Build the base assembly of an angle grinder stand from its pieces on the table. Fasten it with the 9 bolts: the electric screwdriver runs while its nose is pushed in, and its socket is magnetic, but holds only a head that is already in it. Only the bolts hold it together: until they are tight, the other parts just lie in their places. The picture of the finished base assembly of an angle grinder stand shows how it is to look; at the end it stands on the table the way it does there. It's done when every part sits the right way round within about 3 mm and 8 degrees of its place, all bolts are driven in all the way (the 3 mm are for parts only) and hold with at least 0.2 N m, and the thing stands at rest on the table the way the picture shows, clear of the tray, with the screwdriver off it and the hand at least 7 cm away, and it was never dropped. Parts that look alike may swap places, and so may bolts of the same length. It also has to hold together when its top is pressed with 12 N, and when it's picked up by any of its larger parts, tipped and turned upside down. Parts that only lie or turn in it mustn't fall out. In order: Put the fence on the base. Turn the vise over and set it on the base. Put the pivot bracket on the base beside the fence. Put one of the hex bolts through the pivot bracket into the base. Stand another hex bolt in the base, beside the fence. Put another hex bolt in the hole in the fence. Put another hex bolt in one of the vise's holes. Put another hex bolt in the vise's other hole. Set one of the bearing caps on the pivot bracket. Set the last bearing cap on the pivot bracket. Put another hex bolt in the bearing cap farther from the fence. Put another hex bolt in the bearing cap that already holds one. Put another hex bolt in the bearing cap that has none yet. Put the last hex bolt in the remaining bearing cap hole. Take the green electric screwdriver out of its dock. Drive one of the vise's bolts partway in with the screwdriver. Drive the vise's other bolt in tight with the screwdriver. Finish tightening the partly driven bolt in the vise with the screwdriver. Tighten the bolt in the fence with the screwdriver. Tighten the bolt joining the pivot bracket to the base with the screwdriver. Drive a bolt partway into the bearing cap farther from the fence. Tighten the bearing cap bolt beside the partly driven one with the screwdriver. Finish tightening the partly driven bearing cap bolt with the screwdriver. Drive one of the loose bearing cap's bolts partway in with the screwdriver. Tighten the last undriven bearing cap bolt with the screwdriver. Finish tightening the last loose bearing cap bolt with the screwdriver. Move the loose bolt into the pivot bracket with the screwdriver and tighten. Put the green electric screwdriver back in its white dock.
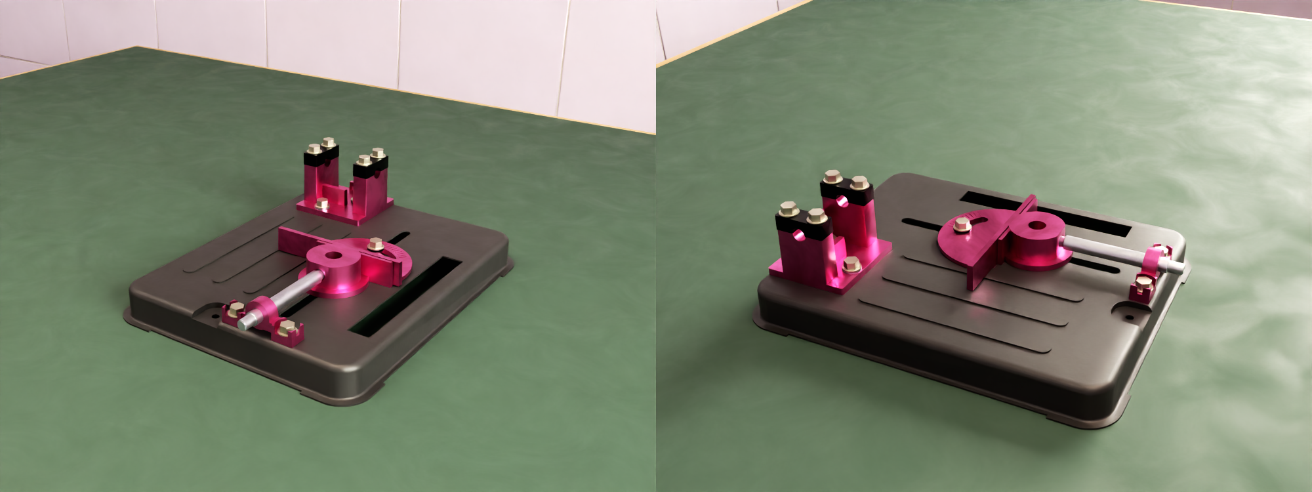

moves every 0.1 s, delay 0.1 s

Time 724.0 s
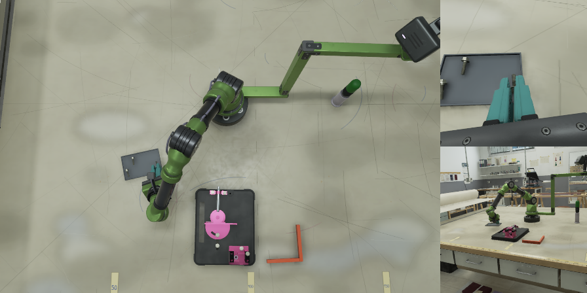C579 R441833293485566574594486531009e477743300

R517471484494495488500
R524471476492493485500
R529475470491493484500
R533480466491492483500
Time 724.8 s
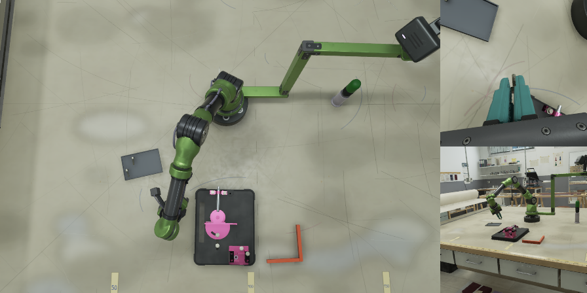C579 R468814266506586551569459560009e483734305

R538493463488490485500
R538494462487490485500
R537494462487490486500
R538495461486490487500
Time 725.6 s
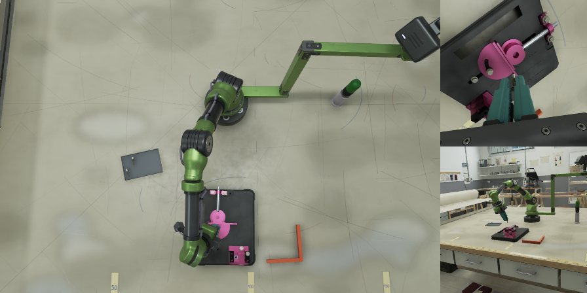C579 R502810233532592522527469591009e486742297

R536501461484490489500
R534504462484490490500
R534506465485491491500
R528508471487493493500
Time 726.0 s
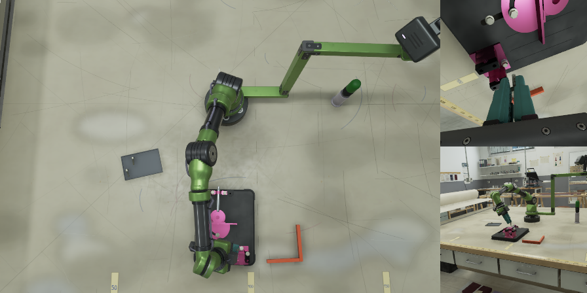C579 R518811217545589507508488599009e489751290

R520510477489495494500
R511509484493497496500
R505507492496498498500
R501504497
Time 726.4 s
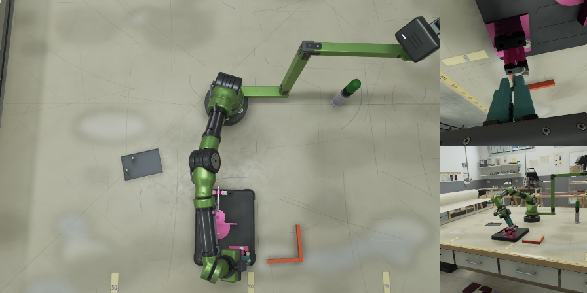C579 R524814209550587500502500600009e490756287

hold
R500501500
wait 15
R499500500
R498500499500500499500
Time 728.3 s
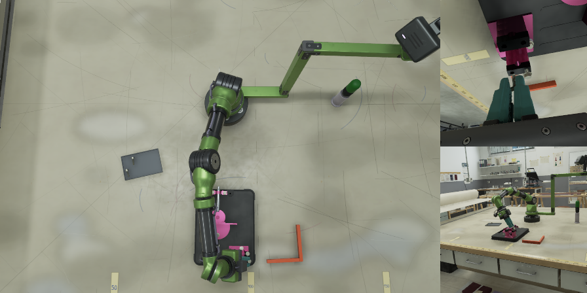C579 R524815209550587499502500600009e490756287

R497501499
R498501499500499498500
R498502499
R498503499500500499500
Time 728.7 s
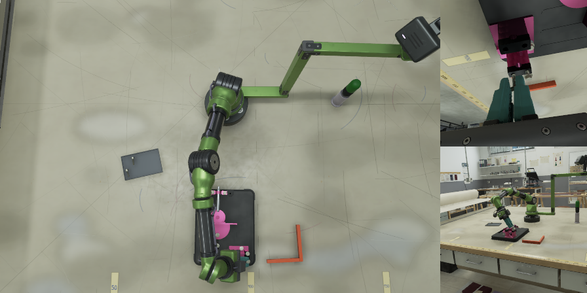C579 R523815209552585500501500600009e489758286

R499503500
R500503500
R501504500
R501504500
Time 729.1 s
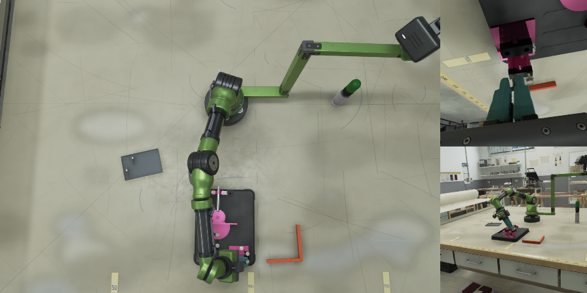C579 R522817209553585500501500600009e489759286

R500504500
R500503500
R500503500
hold
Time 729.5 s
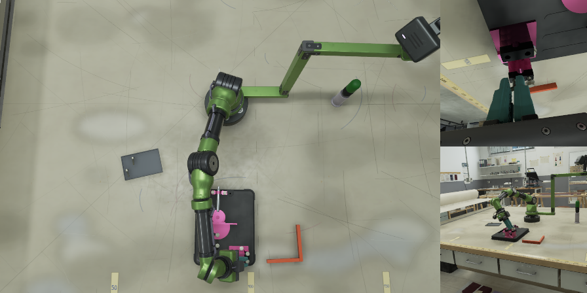C579 R523818209552585500501500600009e488759286

hold
R500500500
hold
hold
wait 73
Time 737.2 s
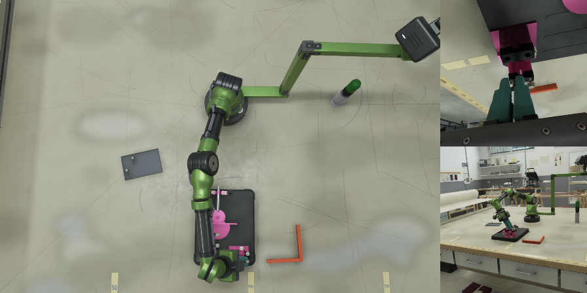C579 R523819209552585500501500600009e488759286

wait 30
R500500500500500500514
R500500500500500500509
hold
hold
hold
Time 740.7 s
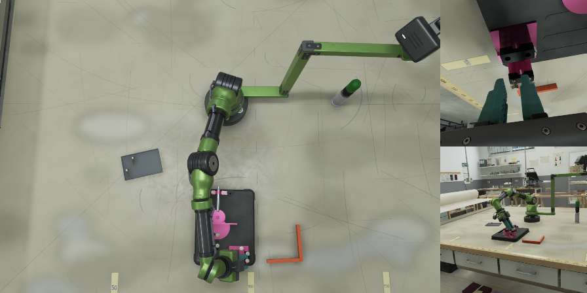C579 R523819209552585500501500600022e488759286

hold
hold
R499497500
R499493500
R498489500
